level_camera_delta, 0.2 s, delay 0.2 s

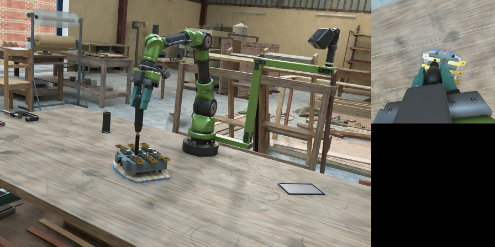R -138 261 1297, -14 97 -21, -80 1 60, 35. Camera 532, 2 23 97, 99 -10 0

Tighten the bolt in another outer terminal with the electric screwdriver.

R500506500500500501465
